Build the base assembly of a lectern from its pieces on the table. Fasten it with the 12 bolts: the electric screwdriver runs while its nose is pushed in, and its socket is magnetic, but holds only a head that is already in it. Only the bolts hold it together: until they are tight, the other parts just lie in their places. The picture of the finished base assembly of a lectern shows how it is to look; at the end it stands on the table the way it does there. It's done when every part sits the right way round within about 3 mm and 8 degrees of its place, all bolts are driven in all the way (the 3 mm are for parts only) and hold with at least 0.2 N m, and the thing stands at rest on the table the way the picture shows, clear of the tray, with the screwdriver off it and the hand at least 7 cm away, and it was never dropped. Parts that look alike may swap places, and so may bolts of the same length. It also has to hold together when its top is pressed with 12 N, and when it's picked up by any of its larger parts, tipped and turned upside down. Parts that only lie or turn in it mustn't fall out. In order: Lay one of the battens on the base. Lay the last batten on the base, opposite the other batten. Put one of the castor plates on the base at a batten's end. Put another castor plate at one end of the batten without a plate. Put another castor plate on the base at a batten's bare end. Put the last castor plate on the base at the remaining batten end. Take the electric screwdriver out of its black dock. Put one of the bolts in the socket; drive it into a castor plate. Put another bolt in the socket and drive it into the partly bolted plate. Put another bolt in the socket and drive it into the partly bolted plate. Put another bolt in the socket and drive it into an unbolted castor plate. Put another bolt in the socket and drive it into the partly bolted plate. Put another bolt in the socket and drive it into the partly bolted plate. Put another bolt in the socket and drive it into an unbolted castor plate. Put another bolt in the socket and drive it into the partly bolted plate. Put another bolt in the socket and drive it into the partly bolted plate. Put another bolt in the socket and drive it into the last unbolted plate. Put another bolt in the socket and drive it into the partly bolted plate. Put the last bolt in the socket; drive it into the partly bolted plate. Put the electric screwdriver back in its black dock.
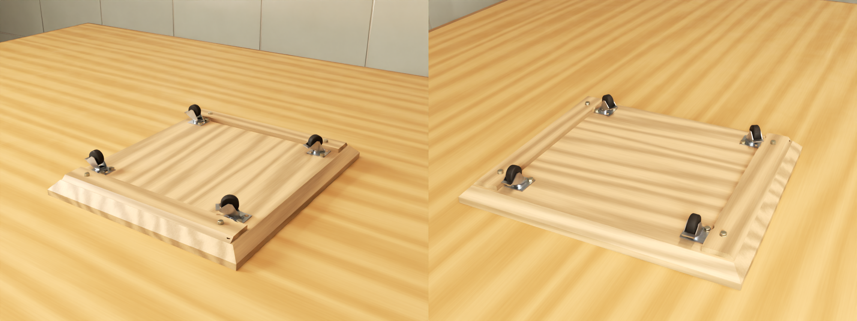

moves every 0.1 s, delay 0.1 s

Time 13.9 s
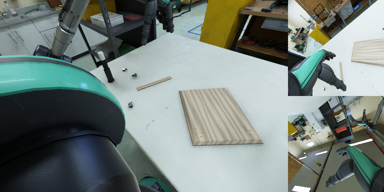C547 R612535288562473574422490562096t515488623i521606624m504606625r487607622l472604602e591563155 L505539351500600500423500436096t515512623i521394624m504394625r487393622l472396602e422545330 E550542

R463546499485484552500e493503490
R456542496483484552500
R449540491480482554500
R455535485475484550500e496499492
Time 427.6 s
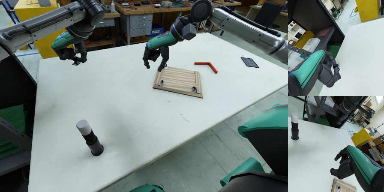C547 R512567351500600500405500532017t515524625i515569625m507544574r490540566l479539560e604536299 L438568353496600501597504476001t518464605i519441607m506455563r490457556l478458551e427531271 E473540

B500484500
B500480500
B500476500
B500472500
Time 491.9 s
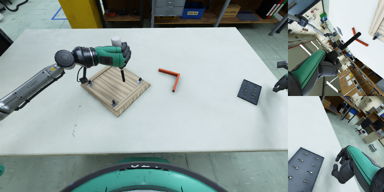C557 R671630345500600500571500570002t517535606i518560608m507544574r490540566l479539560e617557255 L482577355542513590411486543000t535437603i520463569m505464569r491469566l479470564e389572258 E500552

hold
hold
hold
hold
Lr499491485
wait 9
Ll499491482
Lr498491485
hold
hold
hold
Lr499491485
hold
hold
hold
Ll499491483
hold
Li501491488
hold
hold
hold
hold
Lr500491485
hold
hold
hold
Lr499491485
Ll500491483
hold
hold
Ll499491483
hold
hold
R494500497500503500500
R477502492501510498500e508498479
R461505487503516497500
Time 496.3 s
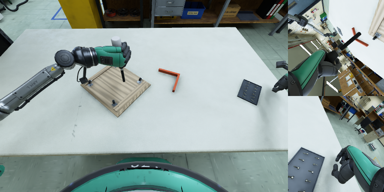C557 R666631343501600500576499566002t517535606i518560608m507544574r490540566l479539560e618556251 L482577355542513590411486543000t535437603i520463569m505464569r491469565l479470563e389572257 E500552

R453506485503519496500
R456507486503519496500 Ll499491484
R473505492502512498500
hold
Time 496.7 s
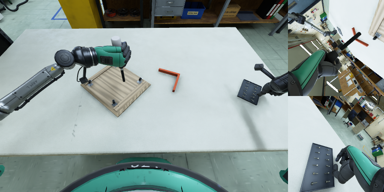C557 R650633338508600504589491546002t517535606i518560608m507544574r490540566l479539560e620556245 L482577355542513590411486543000t535437603i520463569m505464569r491469566l479470564e389572258 E500552

hold
R500500500 Lr498491485
hold
hold
hold
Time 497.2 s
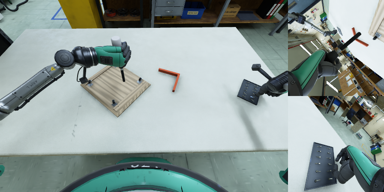C557 R650633338507600504589492545002t517535606i518560608m507544574r490540566l479539560e620556245 L482577355542513590411486543000t535437603i520463569m505464569r491469565l479470564e389572258 E500552

hold
hold
Lr499491485
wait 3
R500501500
R500503501499499501500
R499506502498499502500
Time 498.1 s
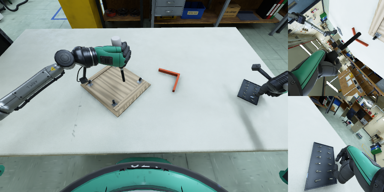C557 R650634339506600503589493546002t517535606i518560608m507544574r490540566l479539560e620557245 L482577355542513590411486543000t535437603i520463569m505464569r491469565l479470564e389572258 E500552

R498508503498499503500 Li500491487
R499509503499499502500 Lr500491485
R500507502500499501500
R500505500
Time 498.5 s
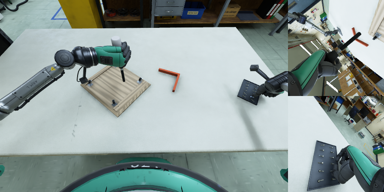C557 R649638340503600501588496547002t517535606i518560608m507544574r490540566l479539560e618559247 L482577355542513590411486543000t535437603i520463569m505464569r491469566l479470564e389572257 E500552

R500504500
hold
hold
hold
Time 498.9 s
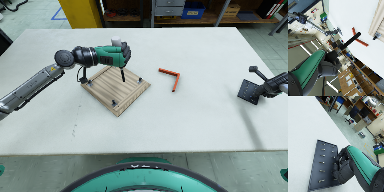C557 R649639340503600502588496547002t517535606i518560608m507544574r490540566l479539560e618560248 L482577355542513590411486543000t535437603i520463569m505464569r491469566l479470564e389572258 E500552

hold
Lr499491485
hold
R500500500
R500502500
R500503500
R500503499 Li501491488
R500502499
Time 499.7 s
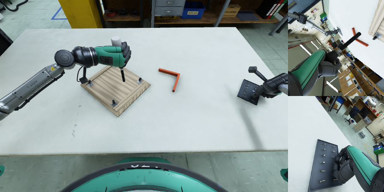C557 R649640340503600502588496547002t517535606i518560608m507544574r490540566l479539560e617560248 L482577355542513590411486543000t535437603i520463569m505464569r491469566l479470564e389572258 E500552

R500503500
R500503500
R499503500
Rt500501500i500499500
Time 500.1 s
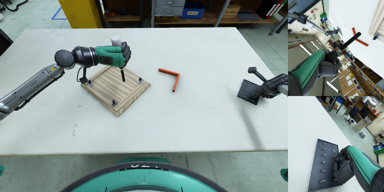C557 R650641340503600502588496547002t517535606i518560608m507544574r490540566l479539560e617561248 L482577355542513590411486543000t535437603i520463569m505464569r491469566l479470564e389572258 E500552

R499504500t501503499i501497499m500500499r500500499l500500499
Rt501506498i501495498m500500497r500500497l500500497
R500503499t501506498i501495498l501500497
Rm500500497r500500497 Lr498491486
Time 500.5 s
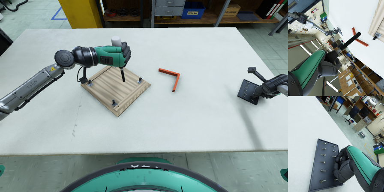C557 R650641340503600502588496547000t518540604i519555606m507544572r490540564l479539557e617561248 L482577355542513590411486543000t535437603i520463569m505464569r491469566l479470564e389572258 E500552

R500502499m500500497r500500497l501501497
Rm500500497
R500503499t500503499i500497499m500500497r500500497l500500498
Ri500497500m500500497r500500497l500500498
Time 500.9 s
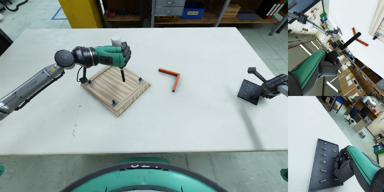C557 R650641340503600502588496547000t518541604i519555605m507544568r490540560l479540554e617561248 L482577355542513590411486543000t535437603i520463569m505464569r490468566l479470564e389572258 E500552

Rm500500497l500500498 Lr499491485
R500504499m500500497r500501498
Rm500500497l500501499 Li501491487
Rt500504499i500497499m500501498
